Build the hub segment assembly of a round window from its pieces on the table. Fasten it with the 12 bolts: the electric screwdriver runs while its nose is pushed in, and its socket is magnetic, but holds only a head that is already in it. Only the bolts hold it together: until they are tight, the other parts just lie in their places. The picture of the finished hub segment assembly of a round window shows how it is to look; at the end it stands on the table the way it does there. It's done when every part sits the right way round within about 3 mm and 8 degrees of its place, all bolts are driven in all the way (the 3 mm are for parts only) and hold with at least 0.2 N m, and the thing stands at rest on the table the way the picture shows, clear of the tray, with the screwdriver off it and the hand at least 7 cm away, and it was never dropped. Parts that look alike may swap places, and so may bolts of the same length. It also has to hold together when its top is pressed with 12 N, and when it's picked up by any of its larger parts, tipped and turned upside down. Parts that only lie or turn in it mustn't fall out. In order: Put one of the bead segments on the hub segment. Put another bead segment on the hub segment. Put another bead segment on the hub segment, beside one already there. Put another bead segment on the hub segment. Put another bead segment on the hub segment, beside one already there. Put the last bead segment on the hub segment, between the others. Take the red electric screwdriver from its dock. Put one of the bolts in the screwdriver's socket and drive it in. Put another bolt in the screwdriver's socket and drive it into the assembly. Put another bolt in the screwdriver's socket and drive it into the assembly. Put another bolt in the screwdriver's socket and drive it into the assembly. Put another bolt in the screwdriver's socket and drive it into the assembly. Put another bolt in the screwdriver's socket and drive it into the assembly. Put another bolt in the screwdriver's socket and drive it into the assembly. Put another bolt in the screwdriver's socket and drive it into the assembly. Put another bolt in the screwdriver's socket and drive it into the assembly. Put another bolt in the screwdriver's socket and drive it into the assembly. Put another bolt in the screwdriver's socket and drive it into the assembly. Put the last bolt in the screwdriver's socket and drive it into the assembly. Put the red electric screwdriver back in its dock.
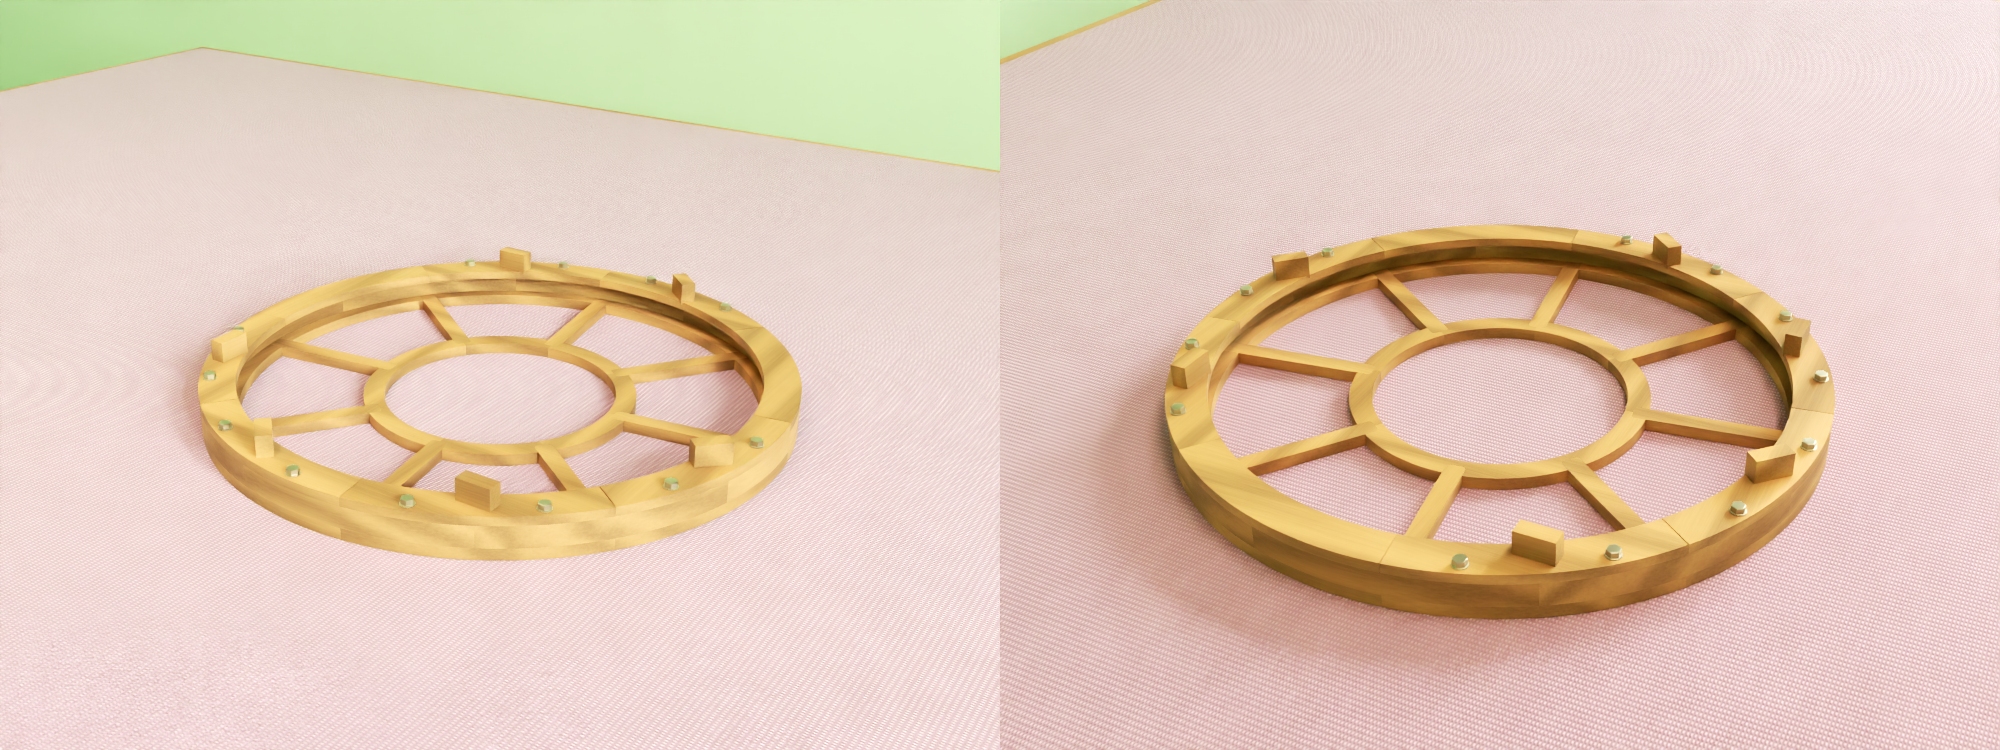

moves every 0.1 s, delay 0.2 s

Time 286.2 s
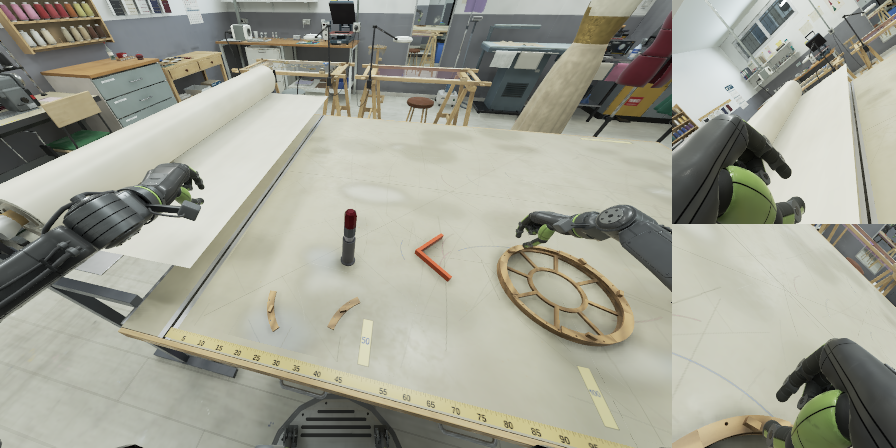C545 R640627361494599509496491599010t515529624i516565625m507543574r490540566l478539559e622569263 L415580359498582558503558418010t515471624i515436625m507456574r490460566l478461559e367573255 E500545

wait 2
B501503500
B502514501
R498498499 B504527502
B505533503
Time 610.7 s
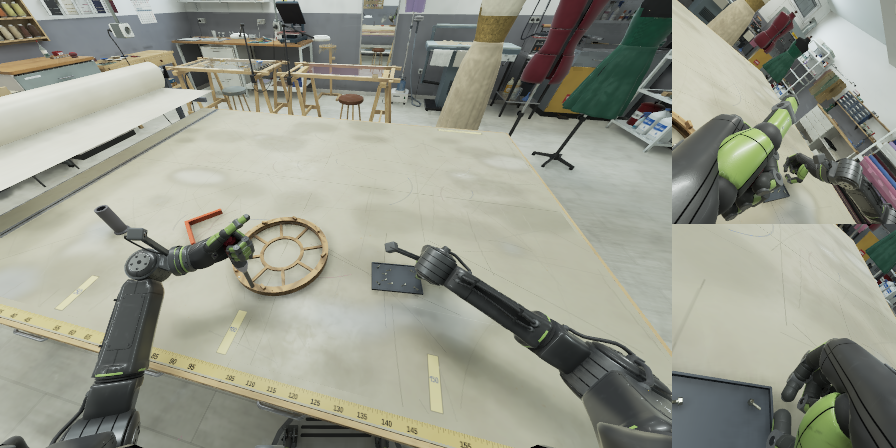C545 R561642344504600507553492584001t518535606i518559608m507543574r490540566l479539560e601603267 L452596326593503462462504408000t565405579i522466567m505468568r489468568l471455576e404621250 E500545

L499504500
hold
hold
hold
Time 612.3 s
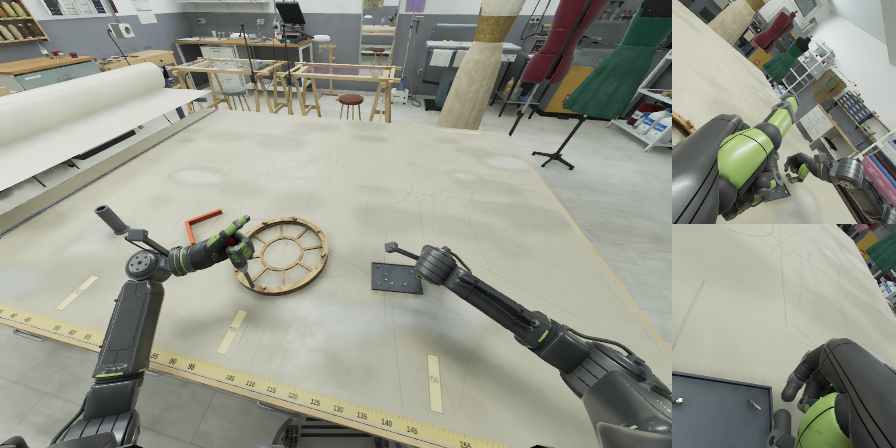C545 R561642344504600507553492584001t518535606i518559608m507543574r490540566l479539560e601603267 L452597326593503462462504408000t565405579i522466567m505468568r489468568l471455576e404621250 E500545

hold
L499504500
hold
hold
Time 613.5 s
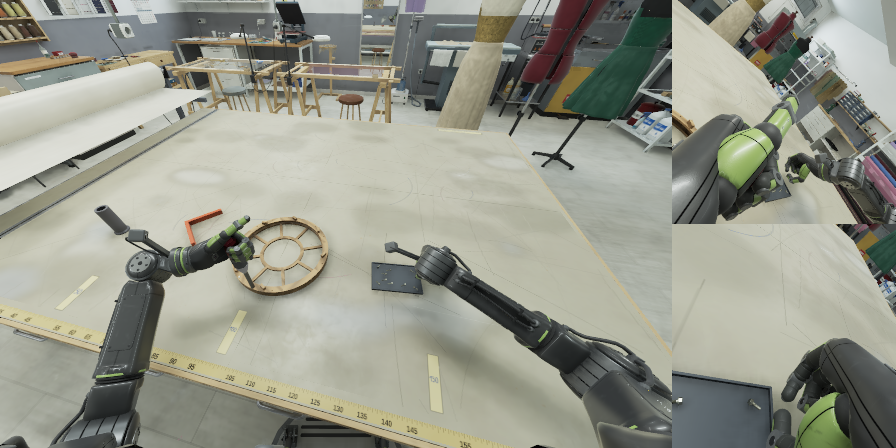C545 R561642344504600507553492584001t518535606i518559608m507543574r490540566l479539560e601603267 L452597326593503462462504407000t565405579i522466567m505468568r489468568l471455576e404621250 E500545

hold
hold
hold
hold
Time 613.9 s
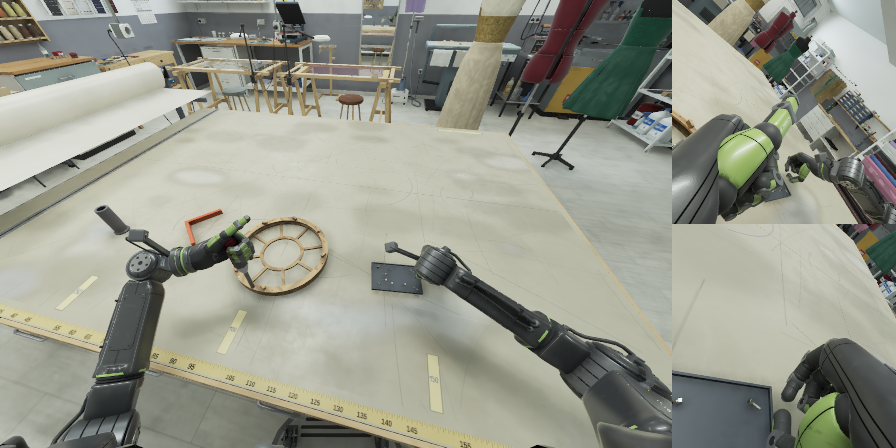C545 R561642344504600507553492584001t518535606i518559608m507543574r490540566l479539560e601603267 L452597326593503462462504408000t565405579i522466567m505468567r489468568l471455576e404621250 E500545

hold
Le496497497
hold
hold
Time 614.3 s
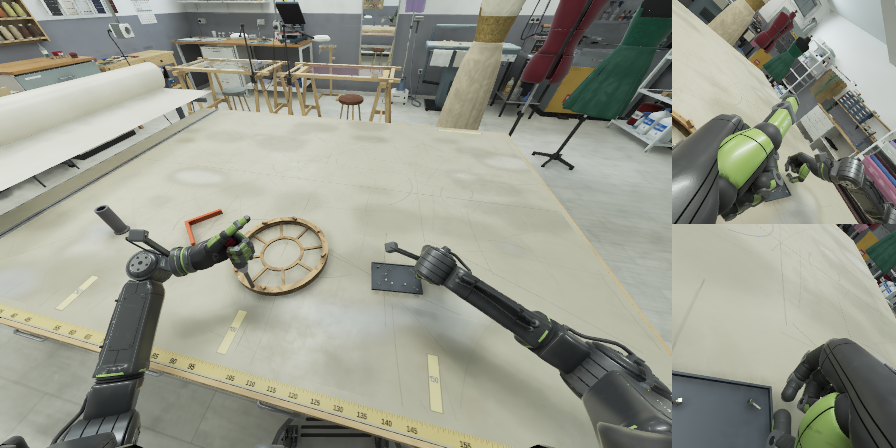C545 R561642344504600507553492584001t518535606i518559608m507543574r490540566l479539560e601603267 L452597326593503462462504408000t565405579i522466567m505468567r489468568l471455576e404621250 E500545

hold
hold
hold
hold
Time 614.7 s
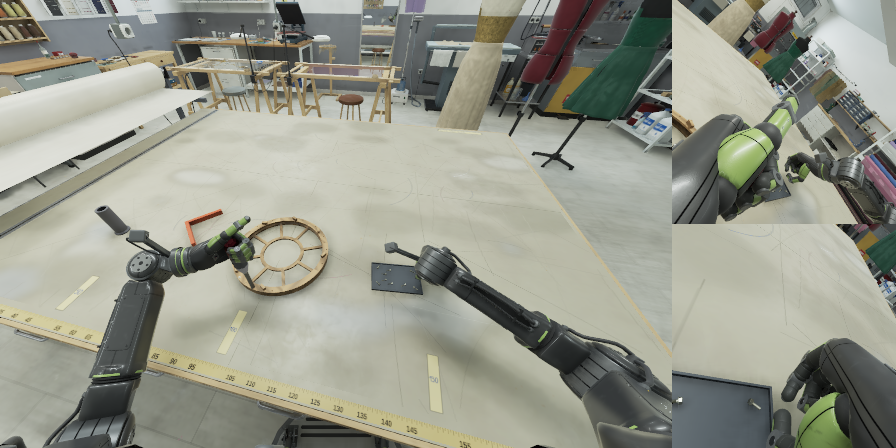C545 R561643344504600507553492584001t518535606i518559608m507543574r490540566l479539560e601603267 L452598326593503462462504408000t565405579i522466567m505468567r489468568l471455576e402620250 E500545

hold
hold
hold
hold
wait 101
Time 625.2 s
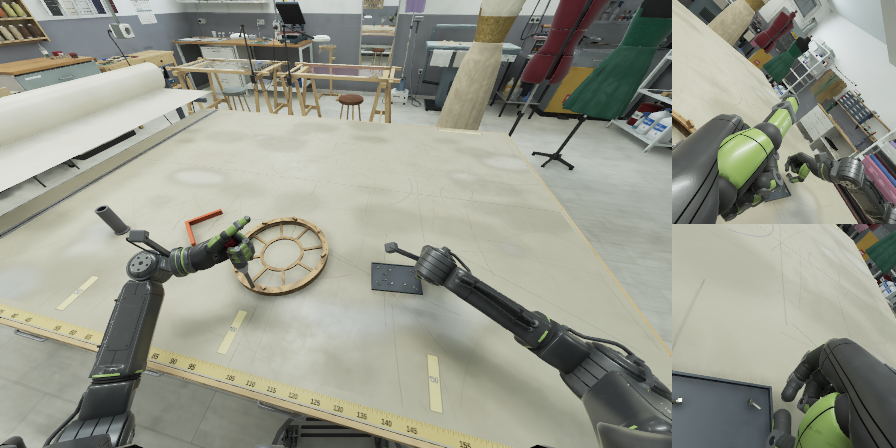C545 R561643344504600507553492584001t518535606i518559608m507543574r490540566l479539560e601603267 L452598326593503462462504408000t565405579i522466567m505468567r489468568l471455576e402620250 E500545

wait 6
Rt500496500i500504500
R496496496497497502500t499485502i498515500 L499503500
R491491492494494504500t497480507i497525510 L499501500
R488489489493492504500t498478515i497532518 L499500500
R487490488492492504500t499471515i499529514 L499499500
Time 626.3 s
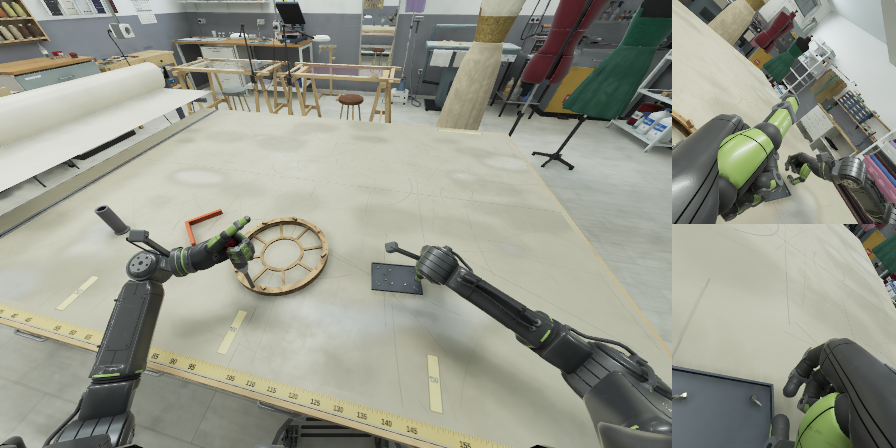C545 R559642342502600504550496586014t517526607i517568608m507543574r490540566l479539560e602602267 L452598326593503462462504408000t565405579i522466567m505468567r489468568l471455576e402620250 E500545

R487492488491492504500t500472509 L500498499
R488494489492492503500t500481502i500510499 L500498499
R492501493495494502500i500505499 L500499499
R496510496497498501500t499497500
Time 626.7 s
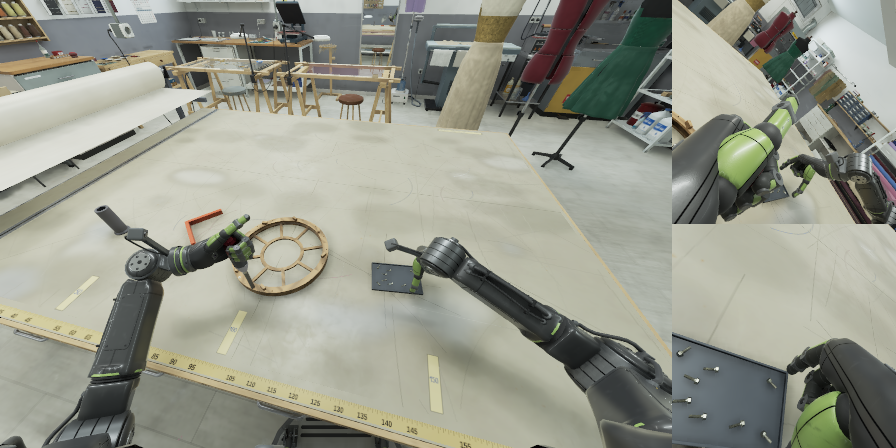C545 R554638337496600492539509592065t516493624i515601624m507543574r490540566l479539560e603601268 L452596326593502462462504408000t565405579i522466567m505468567r489468567l471455576e402620250 E500545

R498512498
R499508499 Li500498494
R500504498
R499502497
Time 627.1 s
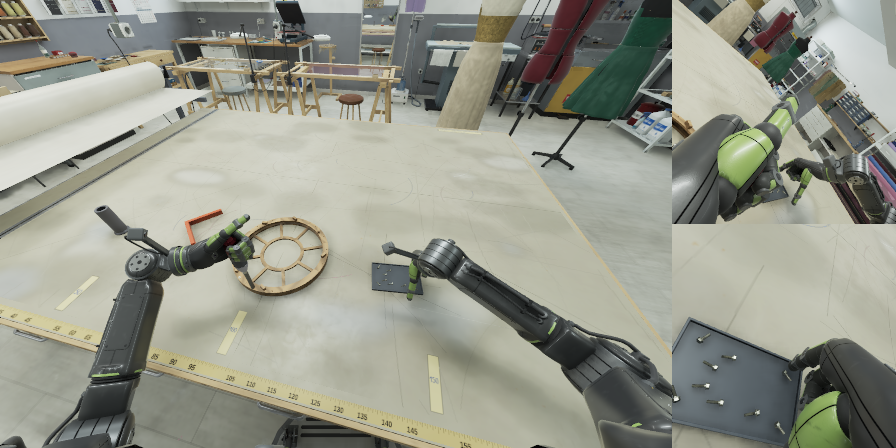C545 R552642335495599488536513592072t515488623i515605624m507543574r490540566l479539560e602601267 L452596326593502462462504408000t565405579i522466567m505468567r489469567l471455576e402620249 E500545

R498500497
R498500497e502498501
R498500496
R498499497 L500499499
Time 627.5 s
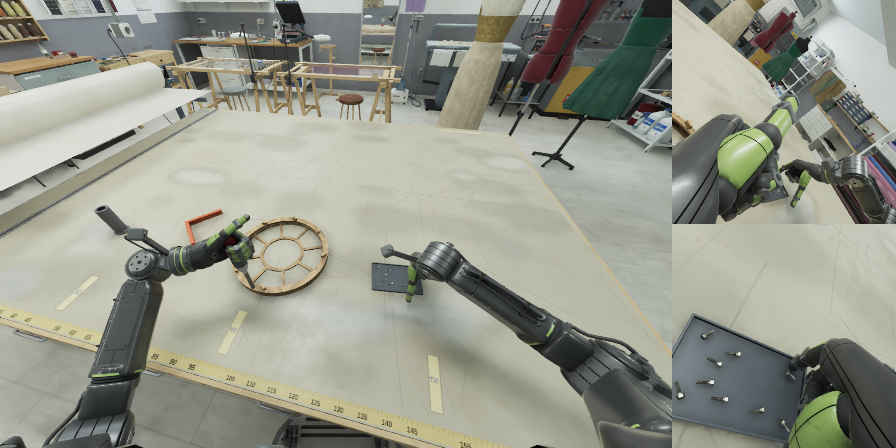C545 R551643335495599488536513592072t515488623i515606624m507543574r490540566l479539560e602602267 L452596326593502462462504408000t565405579i522466566m505468567r489469567l471455576e402620249 E500545

R498498496
R498498496
R499496498
R499493500t500506501i500494501
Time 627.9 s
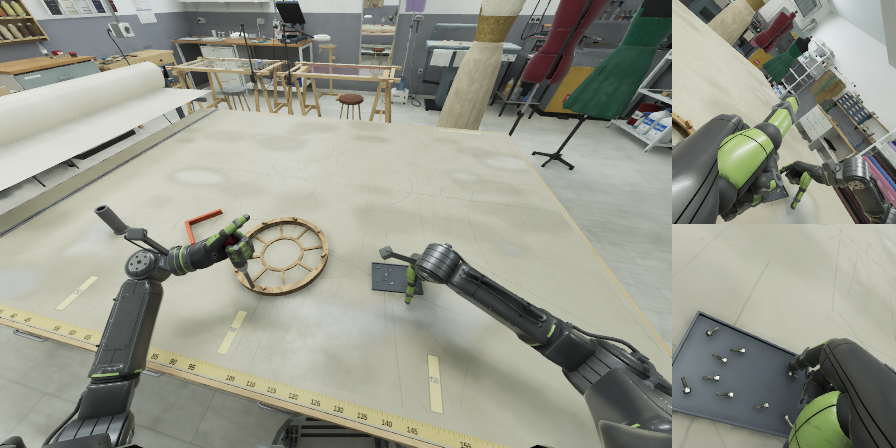C545 R550643333495599488536513592072t515488623i515606624m507543574r490540566l479539560e602601267 L452596326593502462462504408000t565405579i522466566m505468567r489469567l471455576e402620249 E500545

R501488502501499500500t500516501i500482498 Lm500496493
R504483503503499500500t500516499i500483497
R512488509507496498500t500513495i500485489
R520497517512493496500t501511488i501488485
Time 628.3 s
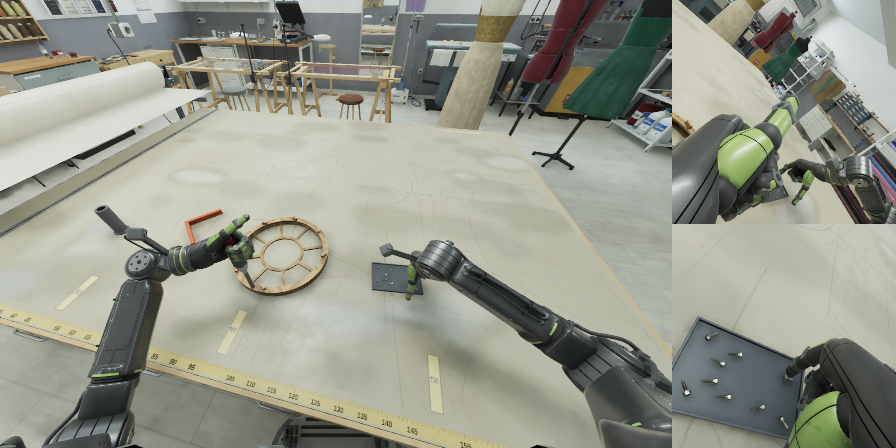C545 R550639334496599489535512593055t515498624i515592624m507543574r490540566l479539560e603601268 L452596326593502462462504408000t565405579i522466566m505468567r489469567l471455576e402620249 E500545

R520508517512494496500t501511485i501489488
R515515512510495497500t501511487i501490493
R508512506506497498500t501512493i501491499
Rt501510498i502488500
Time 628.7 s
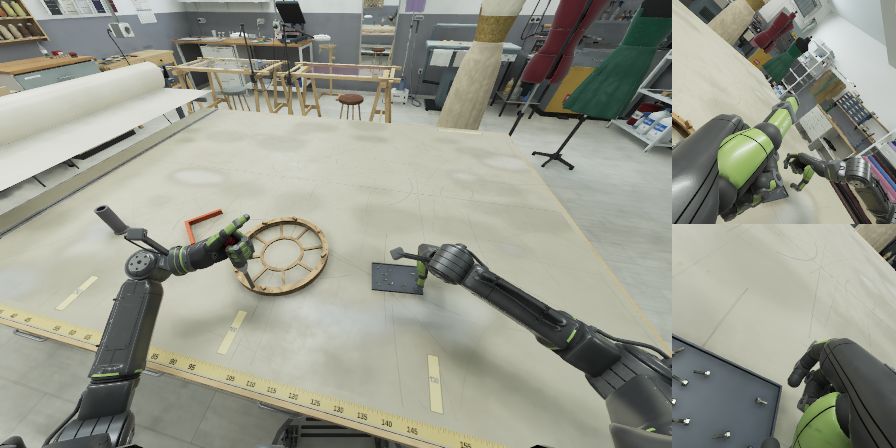C545 R558640341501600504528496596030t516514611i516576608m507543574r490540566l479539560e607598264 L452596326593502462462504408000t565405579i522466566m505468567r489469567l471455576e402620249 E500545

Rt501511499i501489500
R500499499i501494500
Ri500496500
Rt500505500
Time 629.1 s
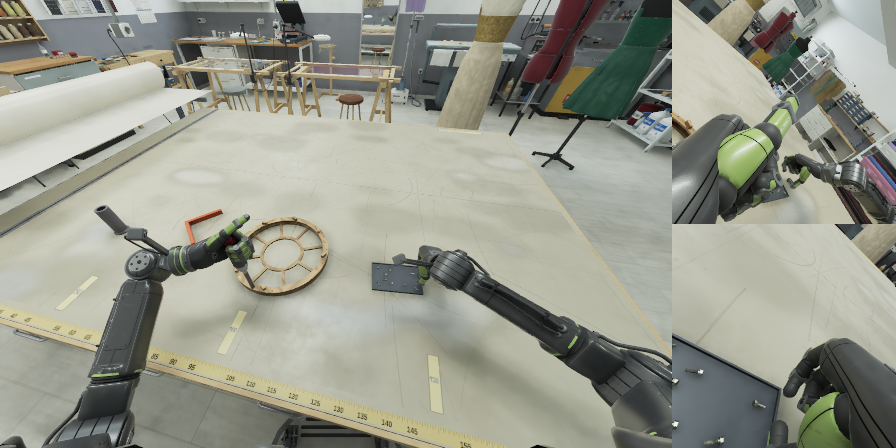C545 R559642342502600507526492596011t517527607i518563608m507543574r490540566l479539560e608598262 L452596326593502462462504408000t565405579i522466566m505468567r489469567l471455576e402620249 E500545

Rt499496500i500497499
Rt500499499i501495498m500500498r500500498l500500498
Rt500502498i501493497m500500497r500500497l501500497
Rt501505498m500500497
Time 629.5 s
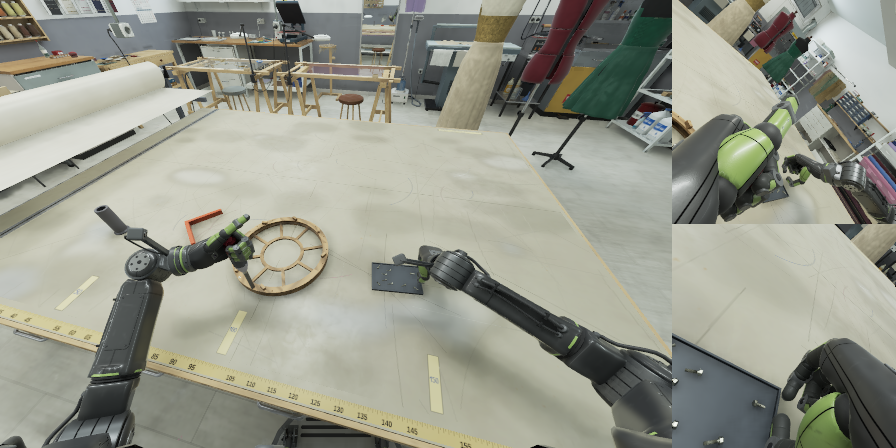C545 R559642342502600507526492596007t517530606i518560608m507543574r490540566l479539560e608598262 L452596326593502462462504408000t565405579i522466566m505468567r489469567l471455576e402620249 E500545

Rt501505498m500500497r500500497l501501497
Rt500502500i499506502m499500502r500500502l500500502
Rt500500502l500500502
Rm500501503
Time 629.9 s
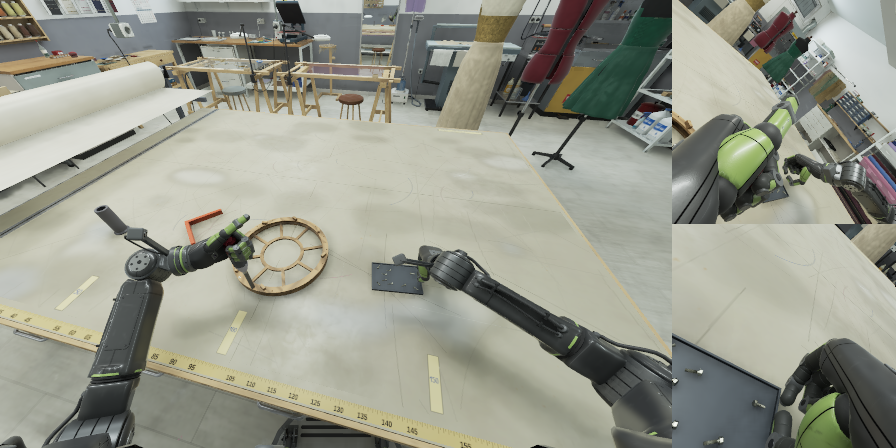C545 R559642342502600507526492596000t518534604i519554605m507543570r491540562l479540556e608598262 L452596326593502462462504408000t565405579i522466566m505468567r489469567l471455576e402620249 E500545

Rm500500502r500500502l500500502
Rm500500502l500500501
Rm500500501
hold
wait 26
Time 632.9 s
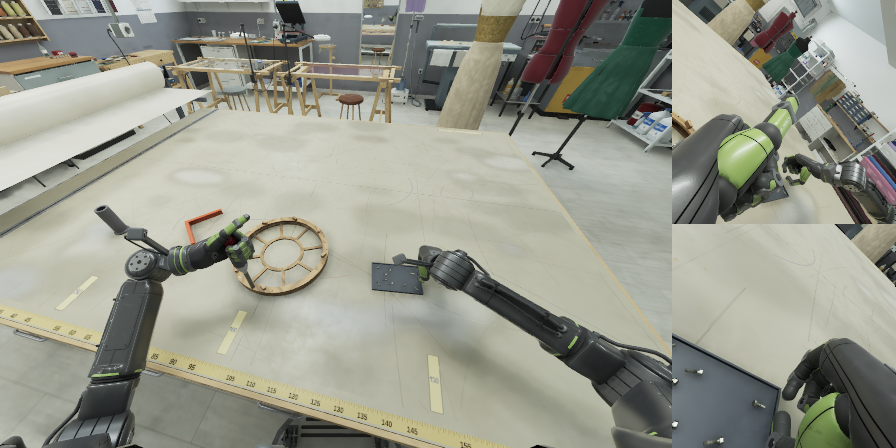C545 R559642342502600507526492596003t518534606i518561608m506543574r491540566l479539559e608598262 L452596326593502462462504408000t565405579i522466566m505468567r489469567l471455576e402620249 E500545

hold
hold
hold
hold
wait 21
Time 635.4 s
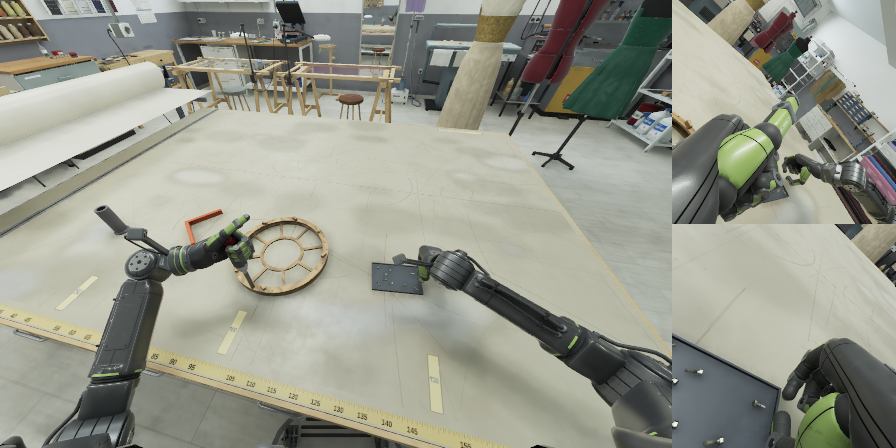C545 R559642342502600507526492596003t518534606i518561608m506543574r491540566l479539559e608598262 L452596326592502462462504408000t565405579i522466566m505468567r489469567l471455576e402620249 E500545

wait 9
R500500499
R499506501501497501500t500503499i500497499m500500499r499500499l500500499
R497512503501495501500t501505498i501495498m500500497r500500497l500500497
R496513504501495500500t500507497i501494497r500500497
R495511503500496500500t500499501i500501501m500500501r500500501l500500501
R496506501500497500500l500500502
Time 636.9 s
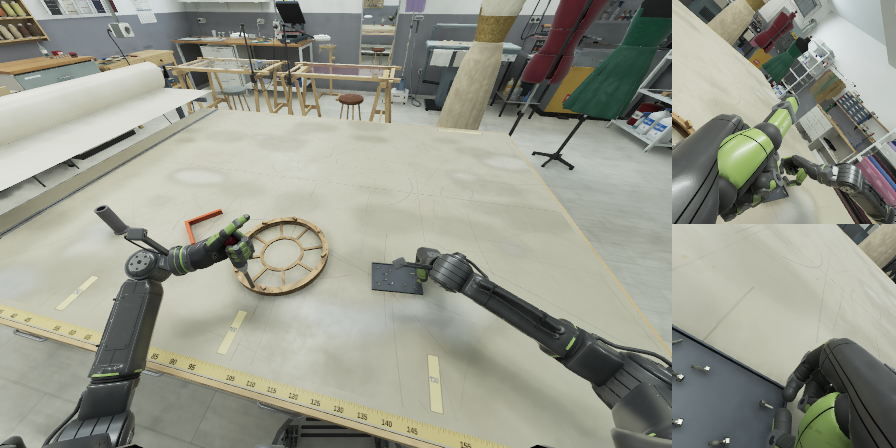C545 R559646343501600508521492597000t518537605i519557606m506543572r490540564l479539558e608599261 L452596326593502462462504408000t565405579i522466566m505468567r489469567l471455576e402620250 E500545

R498502500
R500502499l500500501
R500502499t500499500
R500502499
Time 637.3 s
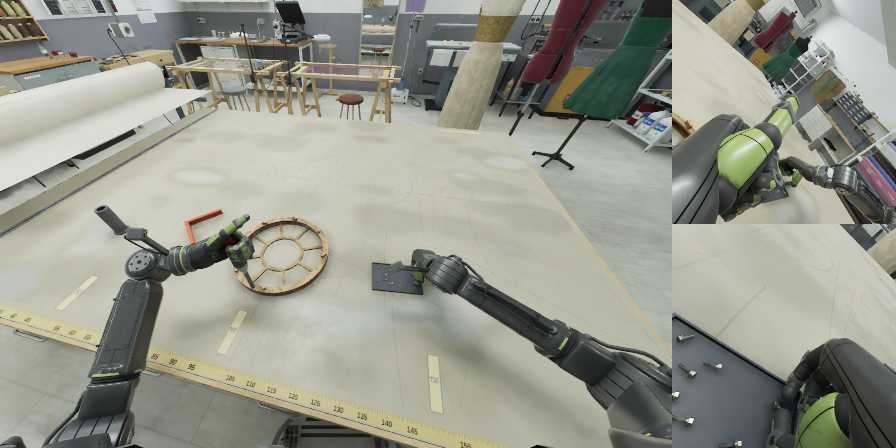C545 R557649344501600508518492598001t518535606i518559608m506543574r490540566l479539559e607600262 L452596326593502462462504408000t565405579i522466566m505468567r489469567l471455576e402620249 E500545

R500502499
R500502499
R500503499
Rt500499501
hold
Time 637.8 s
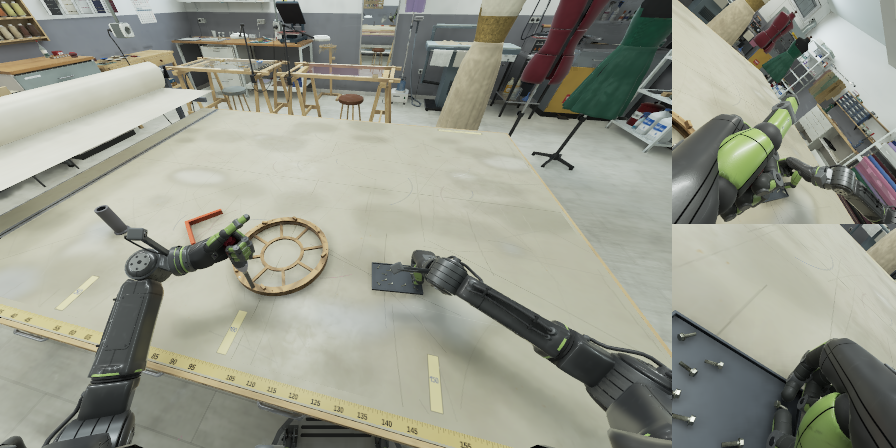C545 R557649345501600509518491598001t518535605i518559608m506543574r490540566l478539560e607600262 L452596326592502462462504408000t565405579i522466566m505468567r489469567l471455576e402620250 E500545

Rt500500501
Rt500502500i500498499r500500499
Rt501504499i501495498m500500497r500500497l501500497
Rt501506498i501494497
R500503498m500500497r500500497
Ri500496499m500500497r500500497l501500497
Ri500497500m500500497
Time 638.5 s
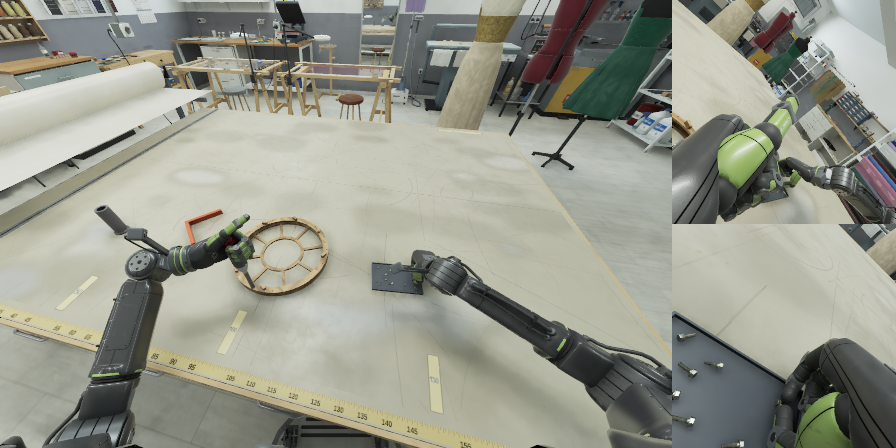C545 R557649345501600509518491598000t518539604i519556606m506543571r490540563l479539557e607600261 L452596326592502462462504408000t565405579i522466566m505468567r489469567l471455576e402620250 E500545

Rt500501500i500499501m500500497r500500497
R501502498t500500501i500500501m500500497r500501498l500501498
R501501498m500501498l500501499
R501500498t500501500i500499501r500502499
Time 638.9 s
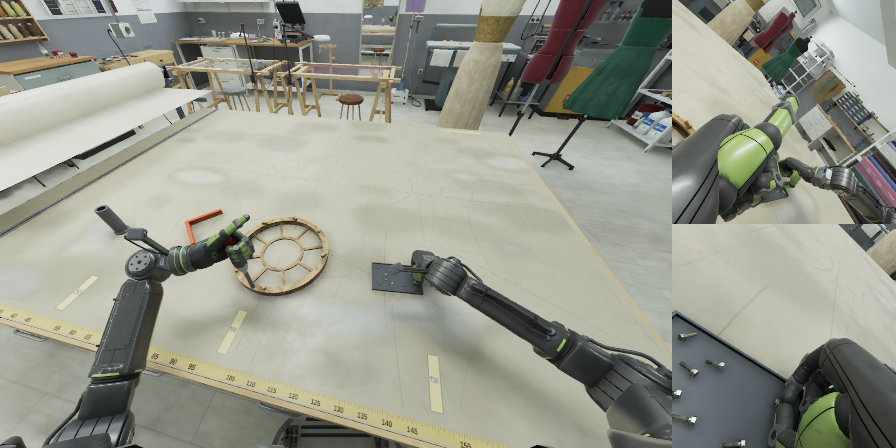C545 R557650345501600509518491598000t518540604i519554605m507543568r490540560l479539554e607601261 L452596326592502462462504408000t565405579i522466566m505468567r489469567l471455576e402620250 E500545

R500499499m500500501
R500498499t500502499i500498500m500500501
R500497499t500504499i501497499m500500499l500501500
Rt500504498i501496498r499501499l500501499
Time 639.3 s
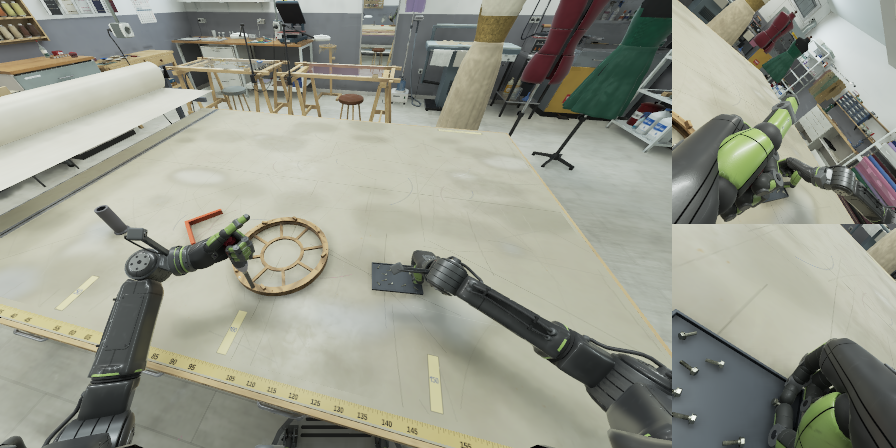C545 R557649344501600508518492598000t518540605i519554607m507544567r490542559l479540554e607600261 L452596326592502462462504408000t565405579i522466566m505468567r489469567l471455576e402620250 E500545

R500496499t500505498i501495498m500501498r499501498
R500492499m500501498l500501498
R501488499r500501498
R501487499m500500498
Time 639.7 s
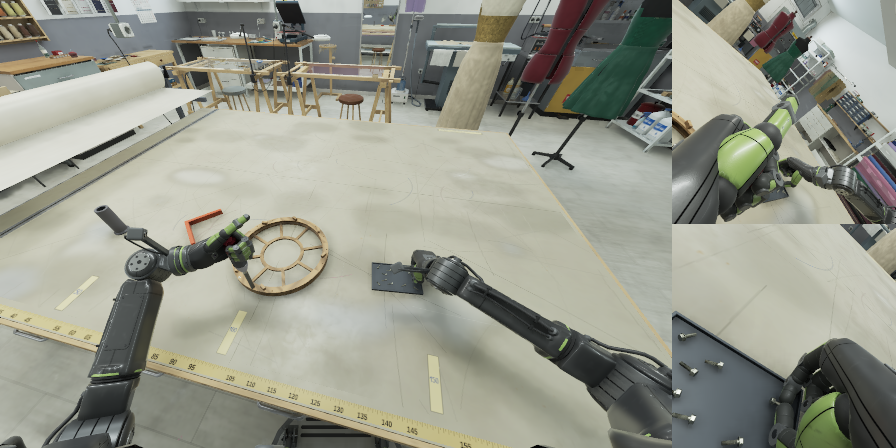C545 R557648344501600508518492598000t518541605i520553607m507545565r490542558l478541552e607600261 L452596326593502462462504408000t565405579i522466566m505468567r489469567l471455576e402620249 E500545

R500488500t501506497
R499492500
hold
R500499499i501495497r500500499
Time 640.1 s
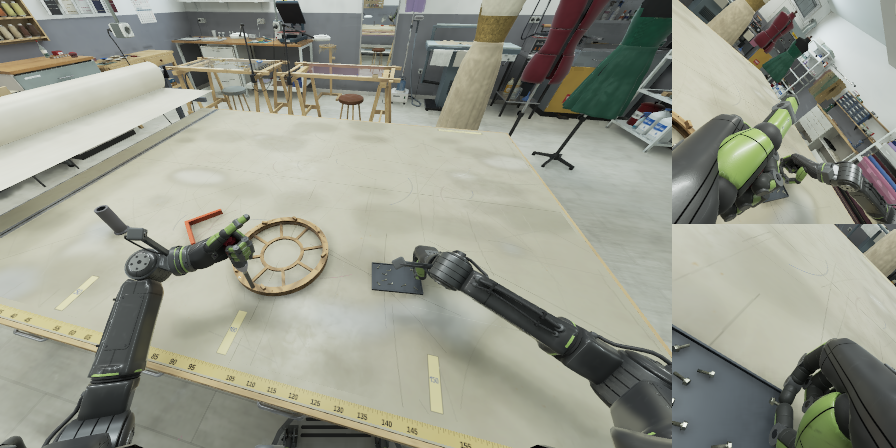C545 R557643344501600508518492598000t518541605i519553607m507545563r490543556l478542551e608599262 L452596326592502462462504408000t565405579i522466566m505468567r489469567l471455576e402620250 E500545

hold
hold
hold
hold
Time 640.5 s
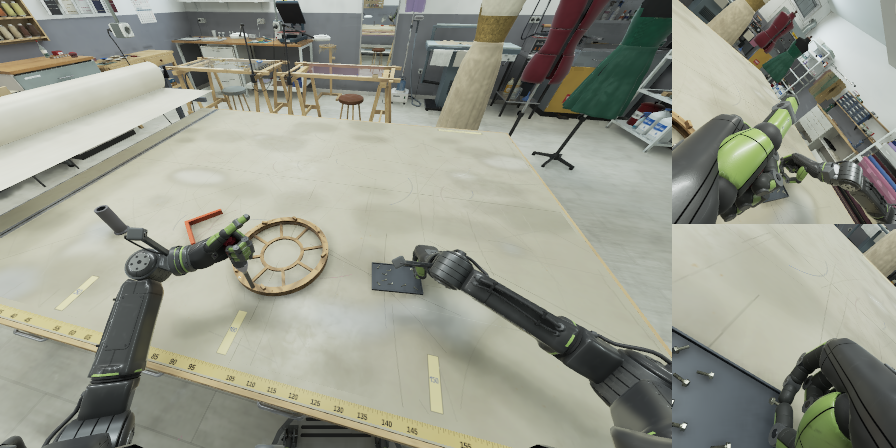C545 R557643344501600508518492598000t518541605i520553607m507545563r490543556l478542551e608599262 L452596326592502462462504408000t565405579i522466566m505468567r489469567l471455576e402620250 E500545

hold
hold
hold
hold
hold
hold
Rt501505497
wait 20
Ri500494496
hold
hold
Ri501495497
hold
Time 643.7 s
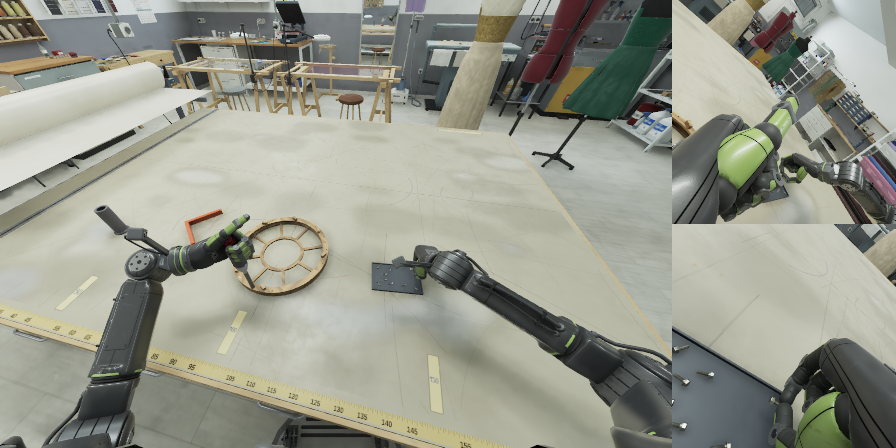C545 R557643344501600508518492598000t518541605i519553607m507545563r490543556l478542551e608599262 L452596326592502462462504408000t565405579i522466566m505468567r489469567l471455576e402620250 E500545

R498496499500501502500 L502499504497500502500
R493490497499502506500e502496502 L508500514491500505500
R488483496498503511500 L512501521487500507500
R484477496498504516500 L513503524486500509500
R481474495497505519500t501505498 L513505523486500509500
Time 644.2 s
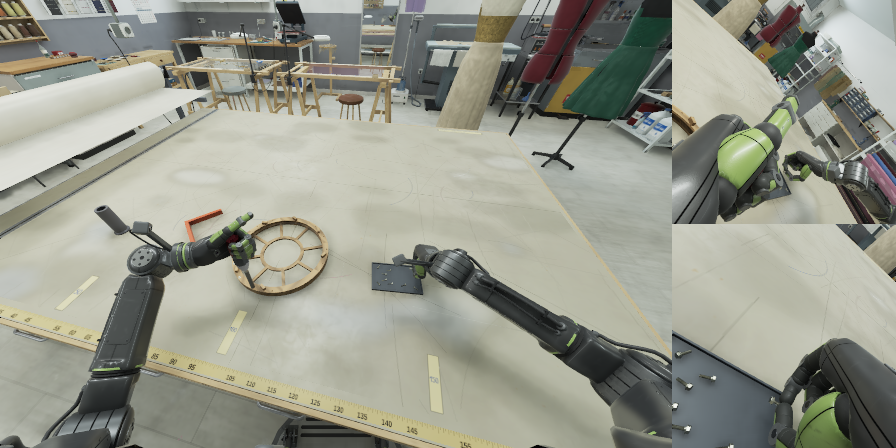C545 R556642344497600508520493598000t518541605i519553607m507545563r490543556l478542551e608598263 L454597329592503462462497408000t565405579i522467566m505468567r489469567l471455576e401618253 E500545

R479474494497505520500 L513507523485499509500
R477475494498505520500 L513508523485499509500
R476478494498506521500t501505497 L513510522486500509500
R474482493498506521500 L511505517489500507500
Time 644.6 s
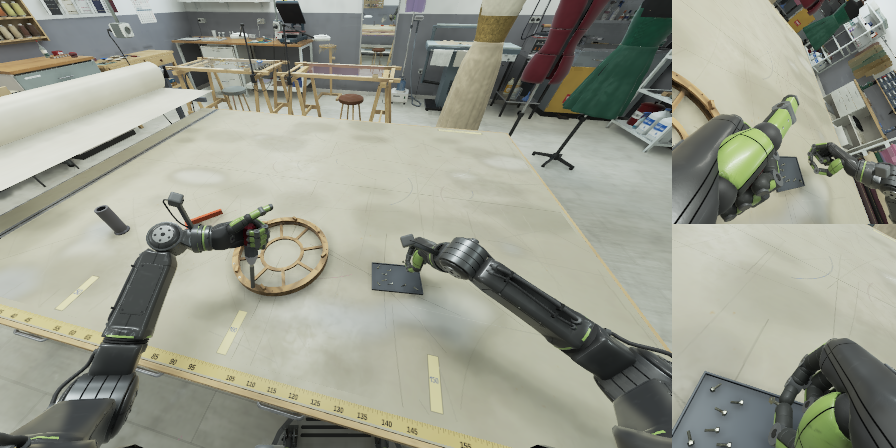C545 R545630342467594505528504596000t519541606i519553607m507545563r490543556l478542551e608598262 L461600340592507461465468412000t565405579i522467566m505468567r489469567l471455576e400612267 E500545

R472487492499505520500 L507494511
R469491491499505520500 L506482507
R468496490499505520500e489517491 L510473507501500499500
R467499490499505520500 L516467507502499495500
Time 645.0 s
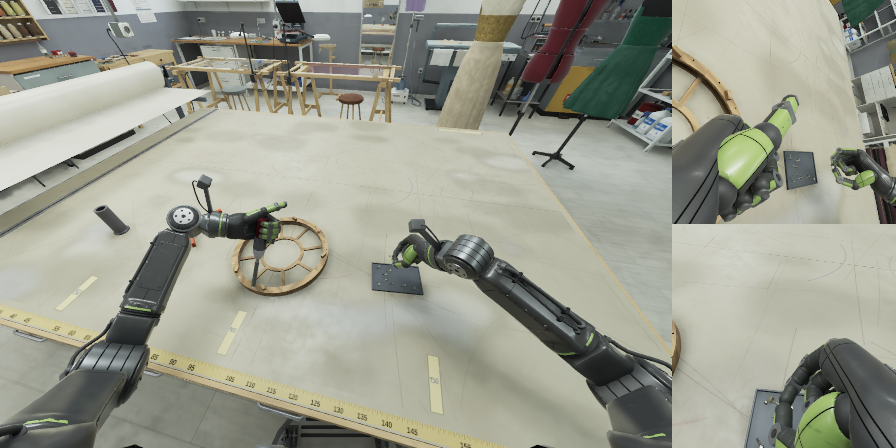C545 R534623339443582507533515593000t519541606i519553607m507545563r490543556l478542551e606601260 L464602347591508459467454418000t565405579i522467566m505468567r489469567l471455576e401609273 E500545

R468500490499505521500 L523463505503499492500
R468500489500505521500 L525462502503499490500
R466500489500506520500 L525462499503499489500
R469500490499505518500 L524463498502498489500
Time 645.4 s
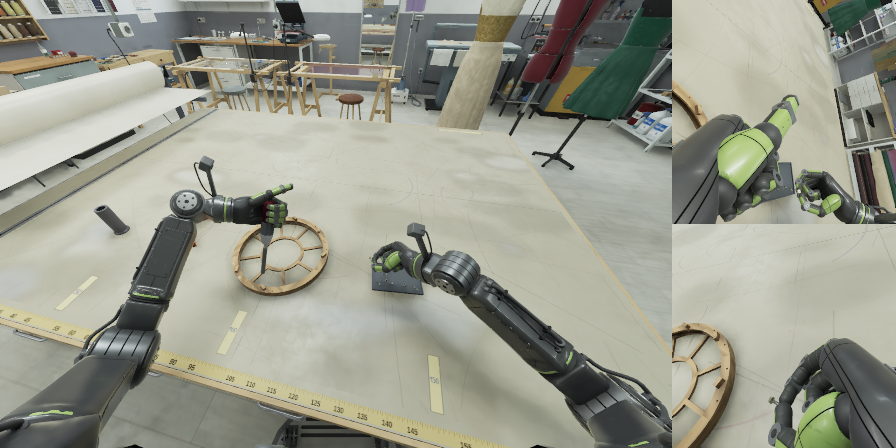C545 R519622336421560511533527590000t519541606i519553607m507545563r490543556l478542551e600609255 L472588350592502460465458416000t565405579i522467566m505468567r489469567l471455576e405607279 E500545

R475500493499504514500 L523462500502498488500
R485500496500503509500 L522462502502499488500
R493500498 L524462501502499489500
R499499499500500501500 L525463500502498489500m500496493
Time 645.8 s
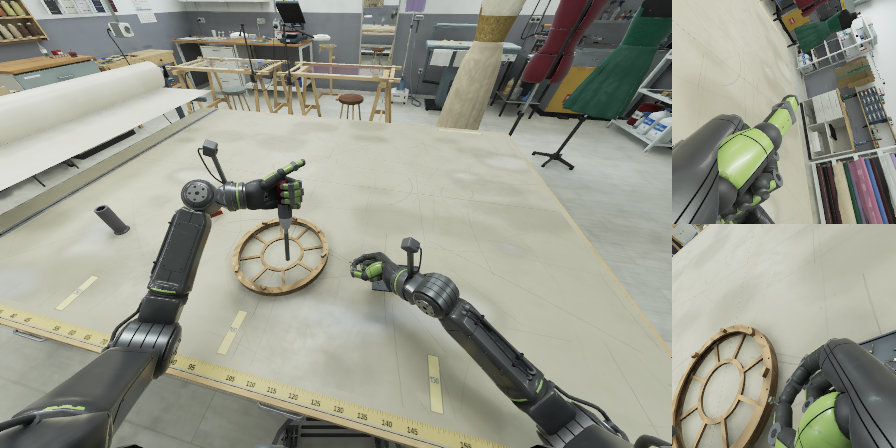C545 R504621332408536518531537588000t519541606i519553607m507545563r490543556l478542551e588620247 L484569351591485462459469414000t565405579i522467566m505468567r489469567l471455576e415608284 E500545

L525462501502498489500
L522465501502499490500
L517472500502499492500
L510483499501499495500e506498504
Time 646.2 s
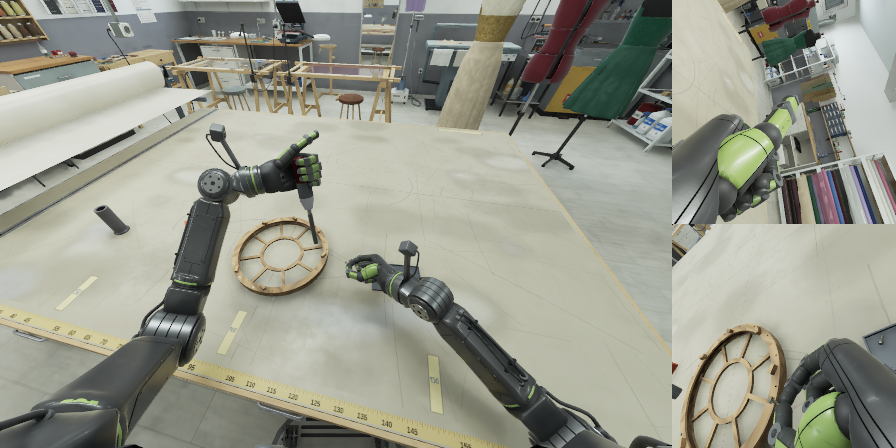C545 R503621332408534518531537587000t519541606i519553607m507545563r490543556l478542551e587621247 L494552351588470463456479413000t565405579i522467566m505468567r489469567l471455576e425608289 E500545

hold
Ri501494496 L500497499
L499499499500500500500
hold
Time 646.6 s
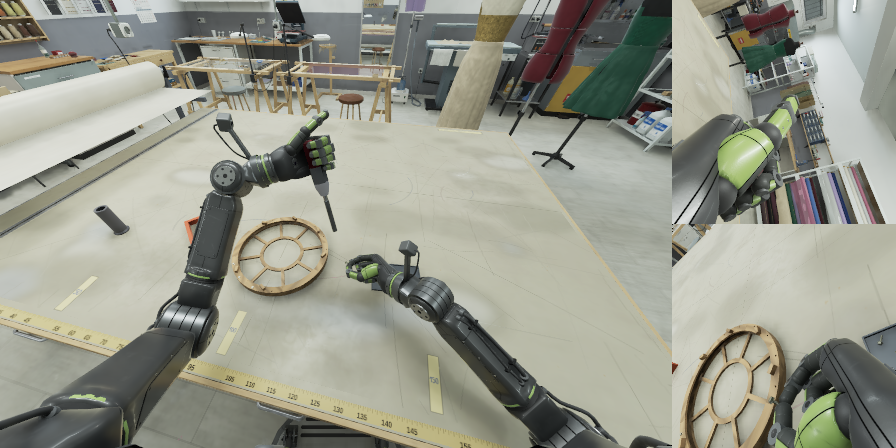C545 R503621332408534518531537587000t519541606i519553607m507545563r490543556l478542551e587621247 L498546351586465463455483412000t565405579i522467566m505468567r489469567l471455576e426607290 E500545

hold
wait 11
Rt500505497
hold
hold
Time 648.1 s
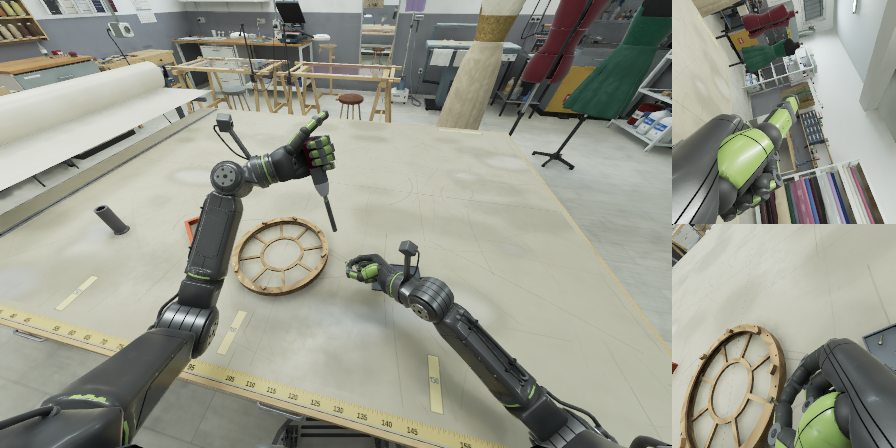C545 R503621332408534518531537587000t519541606i519553607m507545563r490543556l478542551e587621247 L498547352586464463455483412000t565405579i522467566m505468567r489469567l471455576e426607290 E500545

hold
hold
Rt500505498
hold
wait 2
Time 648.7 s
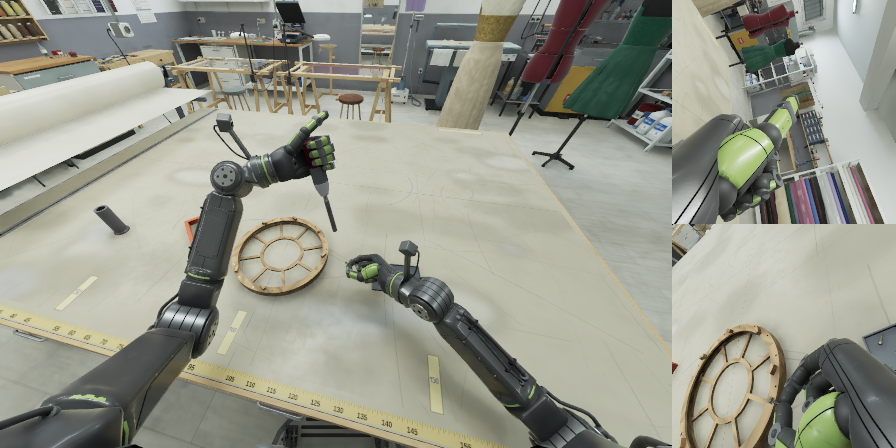C545 R503621332408534518531537587000t519541606i519553607m507545563r490543556l478542551e587621247 L498547352586464463455483412000t565405579i522467566m505468567r489469567l471455576e426607290 E500545

hold
hold
hold
hold
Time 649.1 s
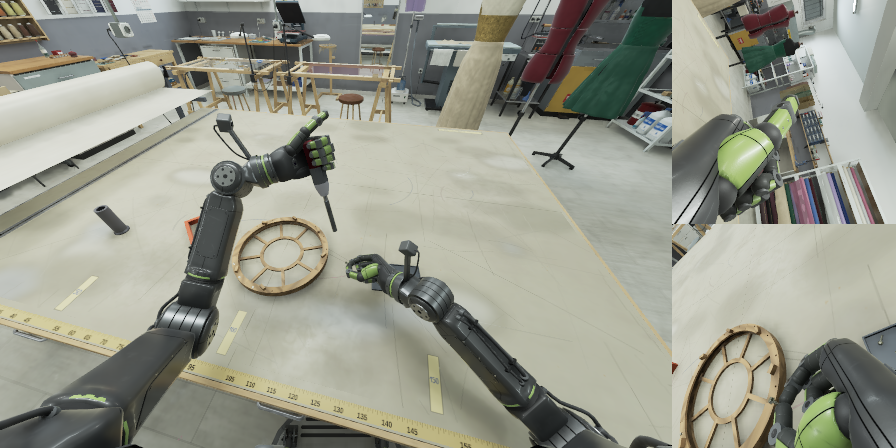C545 R503621332408534518531537587000t519541606i519553607m507545563r490543556l478542551e587621247 L498547352586464463455483412000t565405579i522467566m505468567r489469567l471455576e426607290 E500545

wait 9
R499500498500500499500
R498501497500499495500
R496502497501498490500
R495504497501497484500e497497519
R493506497500496479500
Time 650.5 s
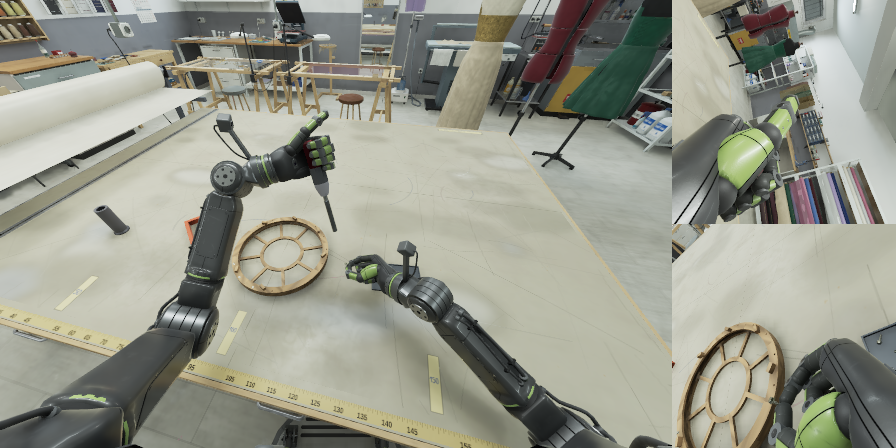C545 R503622331409537518532537587000t518541606i519553607m507545563r490543556l478542551e587621247 L498547352586464463455483412000t565405579i522467566m505468567r489469567l471455576e426607290 E500545

R493508498500496478500
R493510498500496478500
R494512498500495478500 L500498498
R494514498500495478500
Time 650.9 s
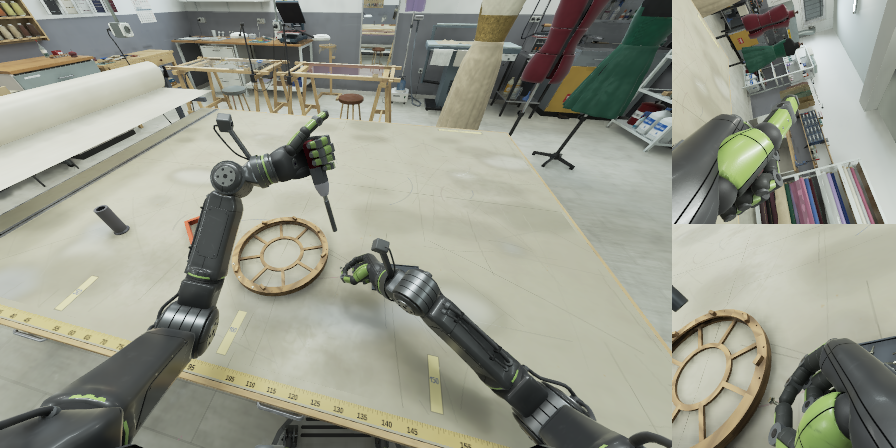C545 R501626331422561513536526589000t518541606i519553607m507545563r490543556l478542551e584620257 L498546352586464463455483412000t565405579i522467566m505468567r489469567l471455576e426607290 E500545

R495515498500496478500
R495516497501496478500
R495516497501495478500
R495516498501495478500e483494520
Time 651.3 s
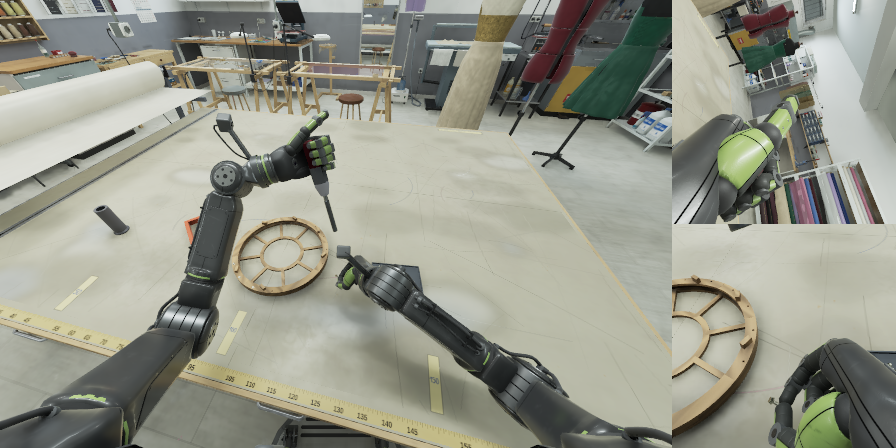C545 R499633330446584508537514592000t518541606i519553607m507545563r490543556l478542551e577619266 L498546351586464463455483412000t565405579i522467566m505468567r489469567l471455576e427607290 E500545

R495515498501496478500
R495515499501496479500
R495516498502496479500
R495515498502496481500t500505497
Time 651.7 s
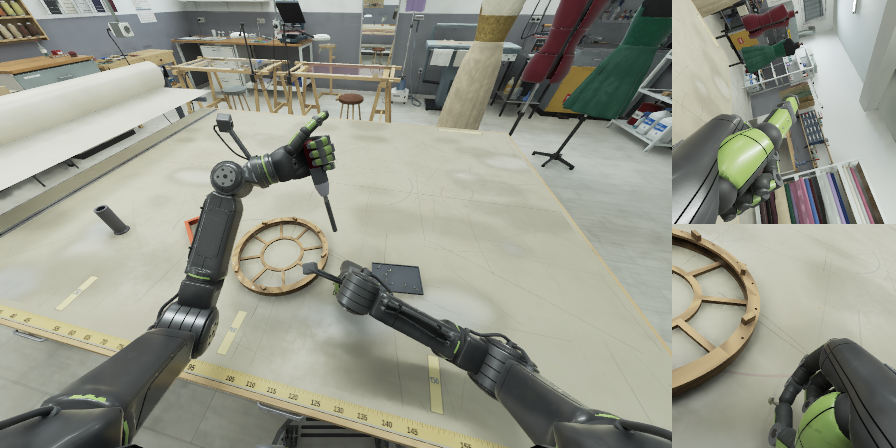C545 R498641329477597507533501594000t518541606i519553607m507545563r490543556l478542551e569617274 L498547351586464463455483412000t565405579i522467566m505468567r489469567l471455576e427607290 E500545

R497510498501498489500
R499506498
R501505499
R501505499
